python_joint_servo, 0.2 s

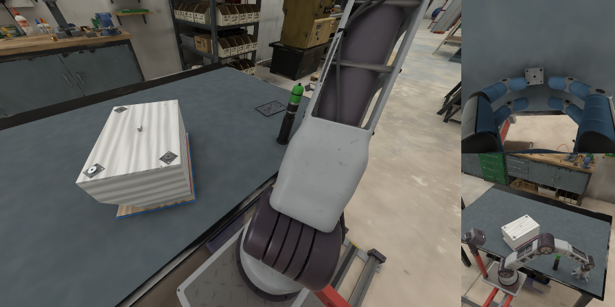R joints 68 35 91 -2 57 26, 532 -552 18, -5 4 -100, -5 -100 -3, 29, tips 18 -23 131, 18 23 131, -18 22 131, -18 -23 131. Torso joints 217. Base. Camera 311 138 430, 53 -45 -72, -65 -76 0
arm.servo_j([1.190, 0.618, 1.589, -0.037, 0.988, 0.446])
arm.gripper.move(0.029)
arm.move_thumb(0.018, -0.023, 0.131)
arm.move_index(0.018, 0.023, 0.131)
arm.move_middle(-0.018, 0.022, 0.131)
arm.move_ring(-0.018, -0.023, 0.131)
torso.move(0.217)
base.move(0.000, 0.000, 0.000)

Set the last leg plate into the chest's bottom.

arm.servo_j([1.190, 0.624, 1.596, -0.038, 0.973, 0.438])
arm.move_index(0.018, 0.022, 0.131)
